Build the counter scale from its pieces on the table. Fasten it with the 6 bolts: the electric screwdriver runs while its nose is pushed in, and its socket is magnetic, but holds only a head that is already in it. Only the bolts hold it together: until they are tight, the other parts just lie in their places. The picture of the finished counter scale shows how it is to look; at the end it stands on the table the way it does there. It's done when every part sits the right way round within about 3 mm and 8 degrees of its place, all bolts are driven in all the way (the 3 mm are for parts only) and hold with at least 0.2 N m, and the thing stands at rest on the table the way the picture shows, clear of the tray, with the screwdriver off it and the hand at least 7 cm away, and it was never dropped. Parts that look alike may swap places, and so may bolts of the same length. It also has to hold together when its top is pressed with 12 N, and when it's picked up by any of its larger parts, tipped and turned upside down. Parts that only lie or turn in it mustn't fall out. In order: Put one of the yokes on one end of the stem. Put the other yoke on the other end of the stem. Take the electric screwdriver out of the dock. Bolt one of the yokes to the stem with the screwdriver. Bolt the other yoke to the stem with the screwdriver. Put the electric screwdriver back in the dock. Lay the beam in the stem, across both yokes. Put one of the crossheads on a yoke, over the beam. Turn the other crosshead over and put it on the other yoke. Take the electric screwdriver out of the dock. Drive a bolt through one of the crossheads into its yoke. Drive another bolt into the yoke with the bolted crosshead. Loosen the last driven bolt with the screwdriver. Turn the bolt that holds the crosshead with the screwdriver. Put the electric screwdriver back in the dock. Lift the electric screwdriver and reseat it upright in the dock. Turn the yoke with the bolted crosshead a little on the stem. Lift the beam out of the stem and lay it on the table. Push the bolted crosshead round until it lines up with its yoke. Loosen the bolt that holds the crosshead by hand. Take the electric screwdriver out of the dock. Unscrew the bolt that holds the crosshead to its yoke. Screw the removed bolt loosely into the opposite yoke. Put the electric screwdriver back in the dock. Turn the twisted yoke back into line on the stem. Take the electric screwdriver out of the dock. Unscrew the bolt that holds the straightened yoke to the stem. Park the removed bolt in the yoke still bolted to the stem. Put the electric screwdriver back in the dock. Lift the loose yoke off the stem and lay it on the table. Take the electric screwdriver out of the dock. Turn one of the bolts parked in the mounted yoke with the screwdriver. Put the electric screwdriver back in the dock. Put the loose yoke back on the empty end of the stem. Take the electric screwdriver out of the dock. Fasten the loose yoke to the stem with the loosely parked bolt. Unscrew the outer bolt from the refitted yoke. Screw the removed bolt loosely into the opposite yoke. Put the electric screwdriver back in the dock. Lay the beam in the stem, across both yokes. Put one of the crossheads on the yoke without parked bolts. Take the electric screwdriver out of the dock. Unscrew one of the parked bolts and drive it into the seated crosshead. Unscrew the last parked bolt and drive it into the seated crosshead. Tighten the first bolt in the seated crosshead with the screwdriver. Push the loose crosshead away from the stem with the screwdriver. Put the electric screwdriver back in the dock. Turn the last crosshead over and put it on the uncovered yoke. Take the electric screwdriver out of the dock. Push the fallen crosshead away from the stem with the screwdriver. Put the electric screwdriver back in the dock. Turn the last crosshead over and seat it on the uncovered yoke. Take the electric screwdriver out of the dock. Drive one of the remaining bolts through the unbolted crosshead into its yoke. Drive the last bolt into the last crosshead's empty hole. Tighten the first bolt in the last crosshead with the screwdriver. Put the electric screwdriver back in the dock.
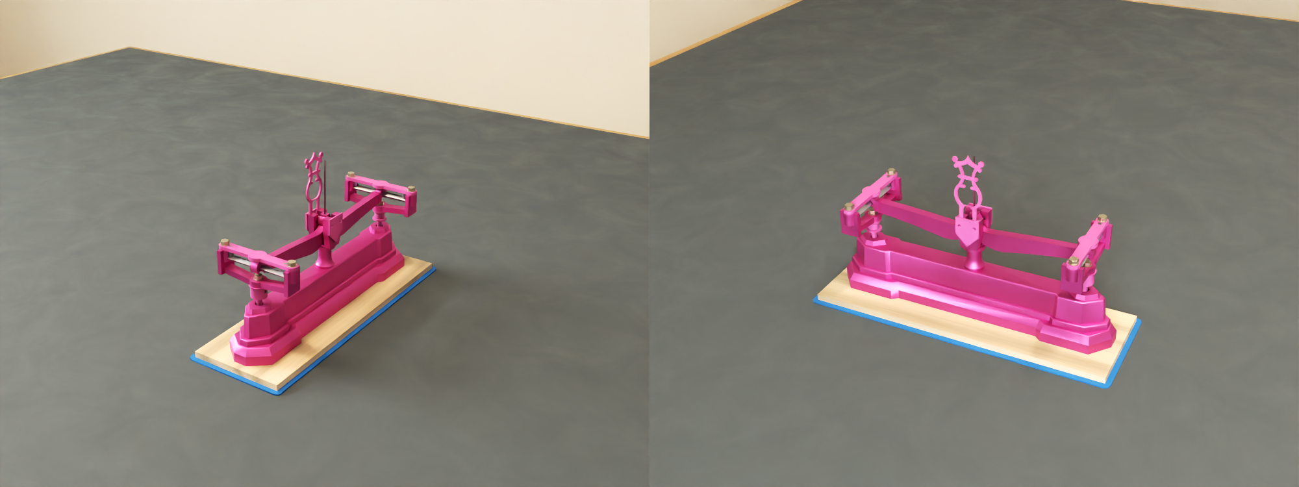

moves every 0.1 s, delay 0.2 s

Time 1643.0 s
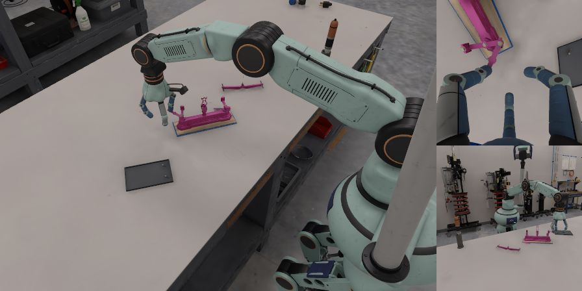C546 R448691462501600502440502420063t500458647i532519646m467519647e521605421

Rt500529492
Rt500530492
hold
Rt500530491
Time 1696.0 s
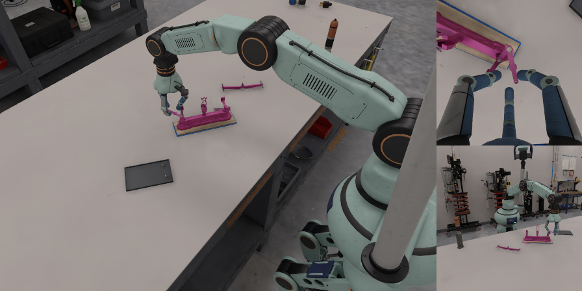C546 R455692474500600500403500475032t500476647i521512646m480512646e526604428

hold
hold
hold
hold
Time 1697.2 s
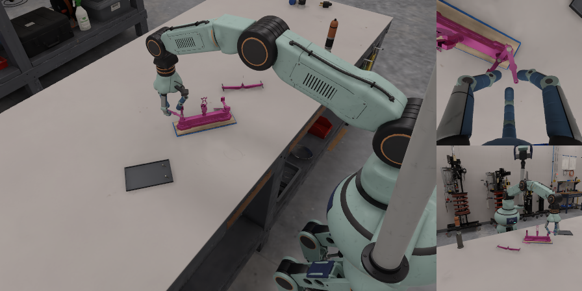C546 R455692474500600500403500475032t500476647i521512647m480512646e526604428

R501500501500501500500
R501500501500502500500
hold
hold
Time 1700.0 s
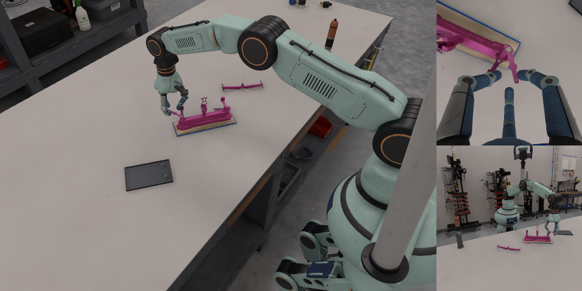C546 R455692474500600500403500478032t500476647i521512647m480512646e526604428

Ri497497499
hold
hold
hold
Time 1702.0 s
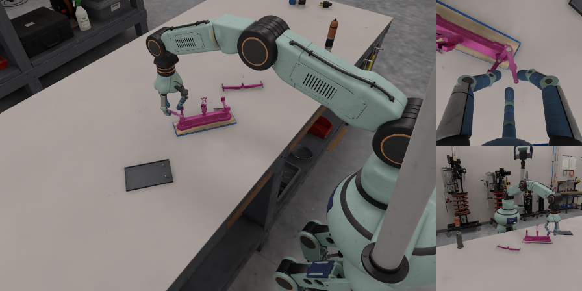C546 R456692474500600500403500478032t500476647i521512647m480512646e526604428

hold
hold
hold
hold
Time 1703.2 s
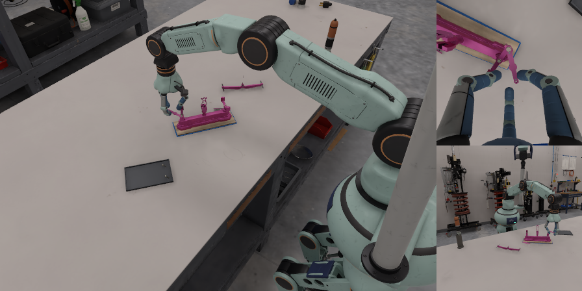C546 R455692474500600500402500478032t500476647i521512647m480512646e526604428

R501500501500501500500
Ri497498499
hold
hold
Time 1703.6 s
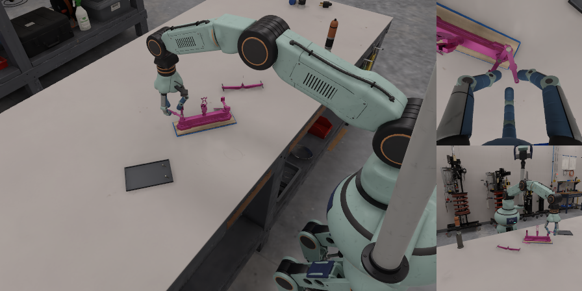C546 R456692474500600500402500480032t500476647i521512647m480512646e526604428

hold
hold
hold
hold
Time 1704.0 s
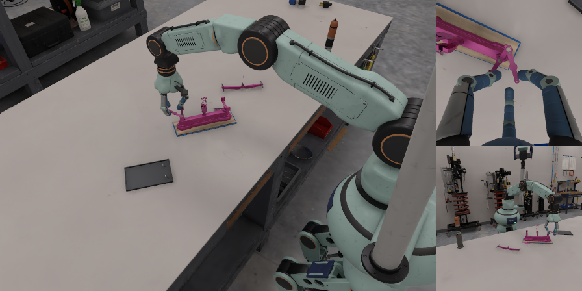C546 R456692474500600500402500480032t500476647i521513647m480512646e526604428

Ri496497498
hold
hold
hold
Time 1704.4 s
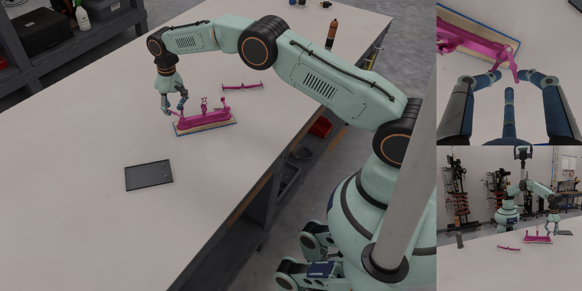C546 R456692474500600500402500480032t500476647i521512647m480512646e526604428

hold
hold
hold
hold
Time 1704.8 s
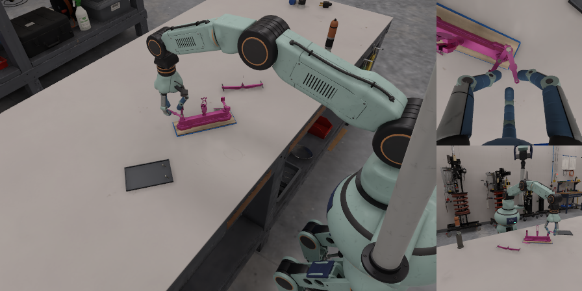C546 R456692474500600500402500480032t500476647i521512646m480512646e526604428

hold
hold
hold
Ri496496499
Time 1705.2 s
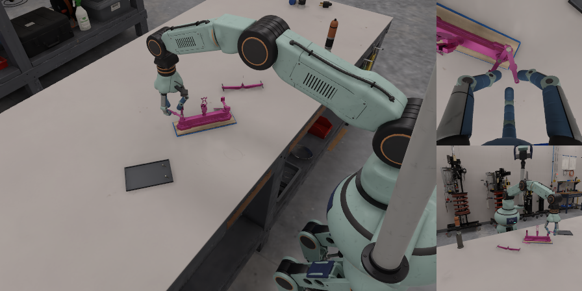C546 R456692474500600500402500480032t500476647i521512646m480512646e526604428

hold
hold
hold
hold
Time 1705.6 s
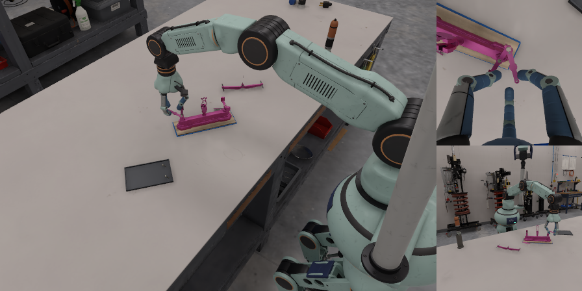C546 R456692474500600500402500480032t500476647i521512647m480512646e526604428

hold
hold
hold
Ri496496498
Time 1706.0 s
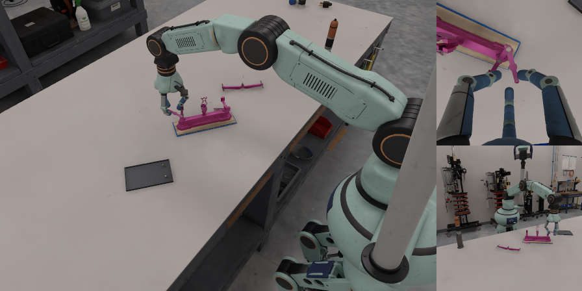C546 R456692474500600500402500480032t500476647i521512647m480512646e526604428

hold
hold
hold
hold
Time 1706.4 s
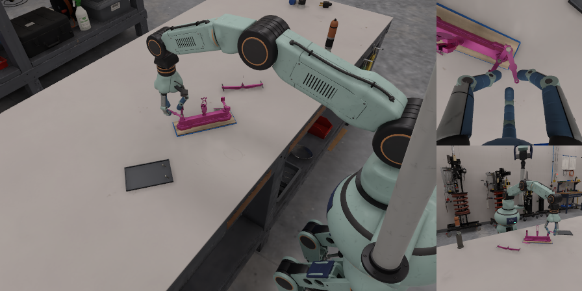C546 R456692474500600500402500480032t500476647i521512647m480512646e526604428

hold
hold
hold
hold
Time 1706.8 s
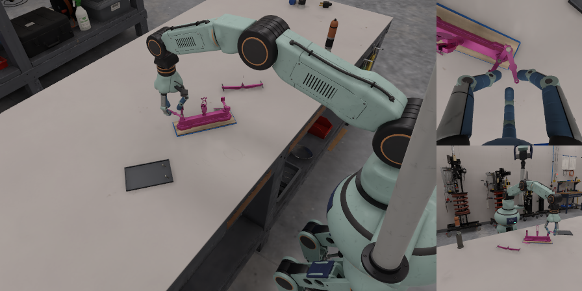C546 R456692474500600500402500480032t500476647i521512647m480512646e526604428

hold
hold
hold
hold
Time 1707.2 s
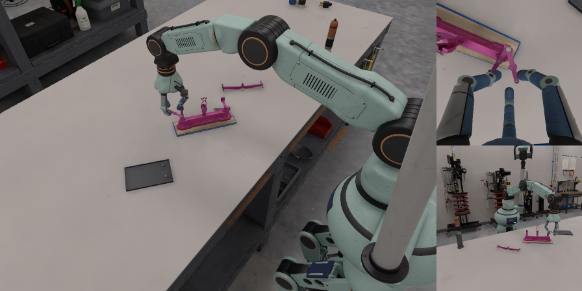C546 R456692474500600500402500480032t500476647i521512647m480512646e526604428

hold
hold
hold
Ri496497497
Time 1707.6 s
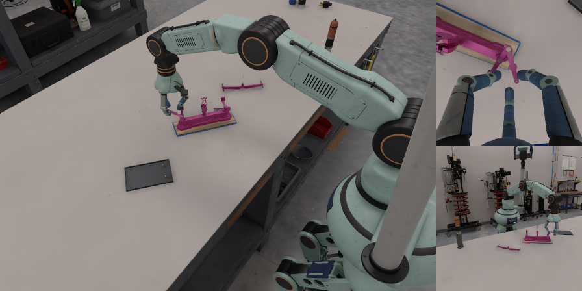C546 R456692474500600500402500480032t500476647i521512647m480512646e526604428

hold
hold
hold
Ri495497499
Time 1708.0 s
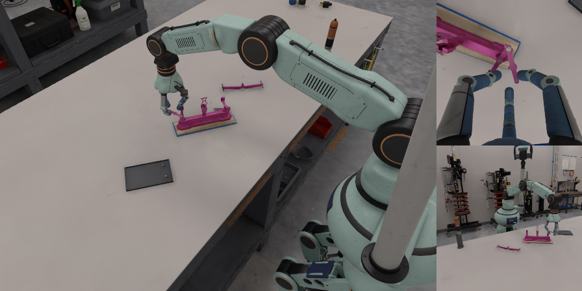C546 R456692474500600500402500480032t500476647i521512646m480512646e526604428

hold
hold
hold
hold
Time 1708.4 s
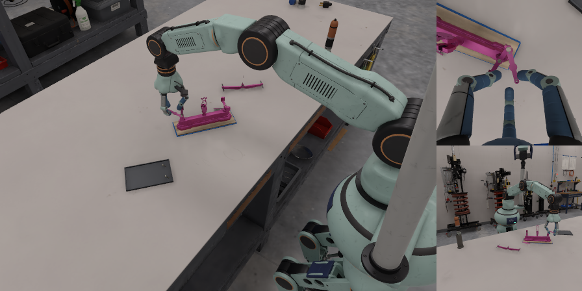C546 R456692474500600500402500480032t500476647i521512646m480512646e526604428

hold
Ri496496499
hold
hold
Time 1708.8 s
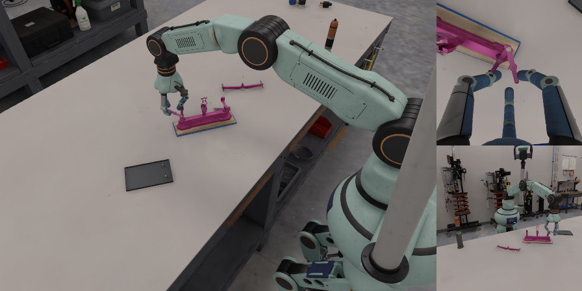C546 R456692474500600500402500480032t500476647i521512647m480512646e526604428

hold
hold
hold
Ri496496498
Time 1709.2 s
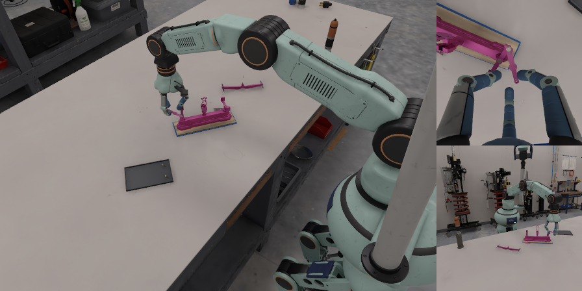C546 R456692474500600500402500480032t500476647i521512647m480512646e526604428

hold
R501500501500501500500
hold
R501500502500502500500
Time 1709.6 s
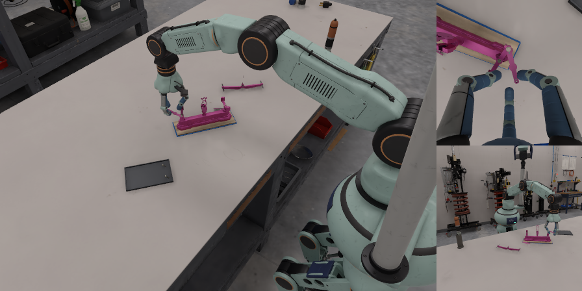C546 R456692474500600500402500481032t500476647i521512647m480512646e526604428

hold
hold
R501500501500501500500
hold
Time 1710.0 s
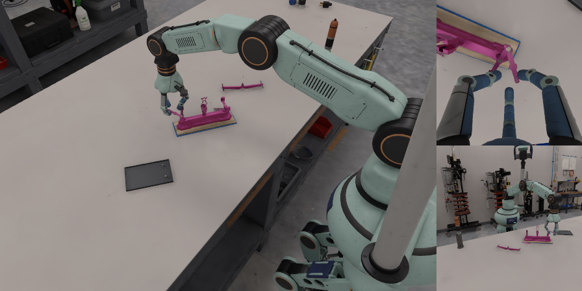C546 R456692474500600500402500482032t500476647i521512647m480512646e526604428

Ri495496497
hold
hold
hold
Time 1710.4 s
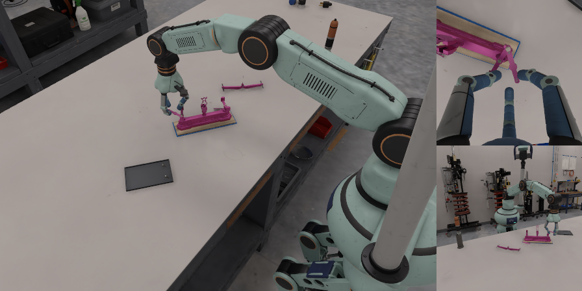C546 R456692474500600500401500483032t500476647i521512647m480512646e526604428

hold
hold
hold
Ri494496498
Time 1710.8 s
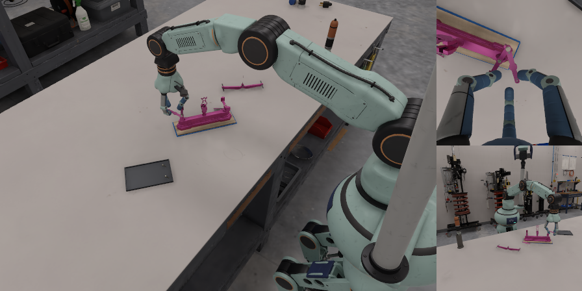C546 R456692474500600500401500483032t500476647i521512646m480512646e526604428

hold
hold
hold
hold
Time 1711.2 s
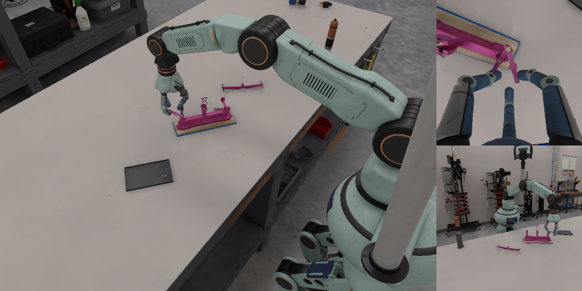C546 R456692474500600500401500483032t500476647i521512646m480512646e526604428

hold
hold
hold
hold
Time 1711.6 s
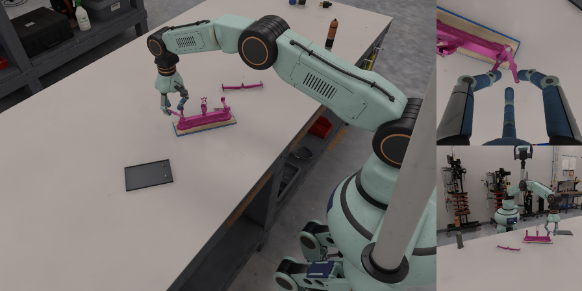C546 R456692474500600500401500483032t500476647i521512646m480512646e526604428

hold
hold
hold
Ri494496498
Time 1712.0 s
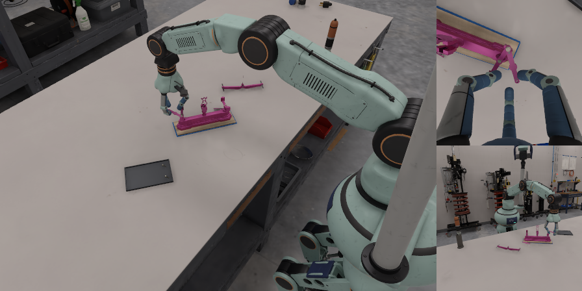C546 R456692474500600500401500483032t500476647i521512646m480512646e526604428

hold
hold
Ri494495498
hold
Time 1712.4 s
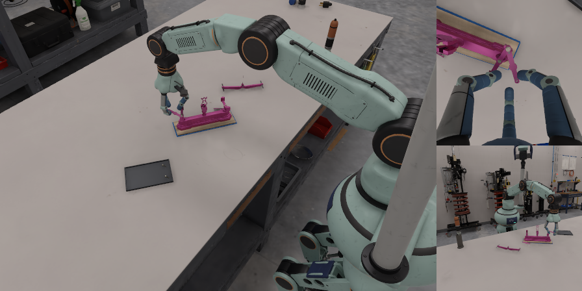C546 R456692474500600500401500483032t500476647i521512647m480512646e526604428

hold
hold
hold
hold
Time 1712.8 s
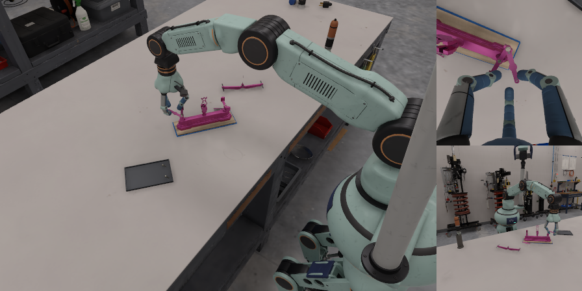C546 R456692474500600500401500483032t500476647i521512647m480512646e526604428

hold
hold
Ri494496498
hold
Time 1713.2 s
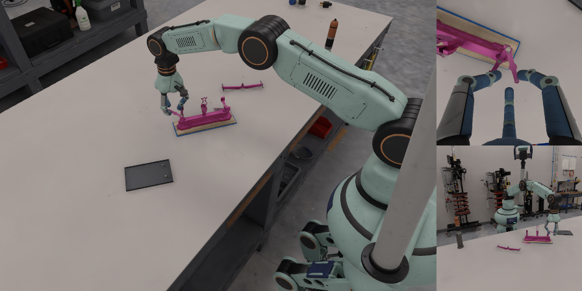C546 R456692474500600500401500483032t500476647i521512647m480512646e526604428

hold
hold
hold
hold
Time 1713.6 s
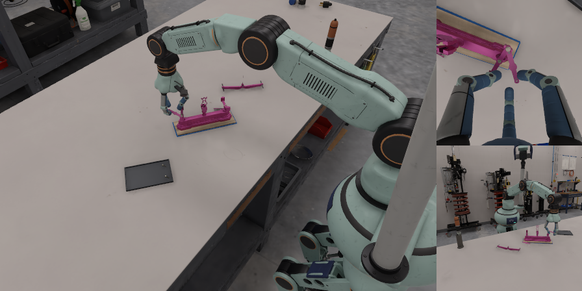C546 R456692474500600500401500483032t500476647i521512647m480512646e526604428

hold
hold
Ri494496497
hold
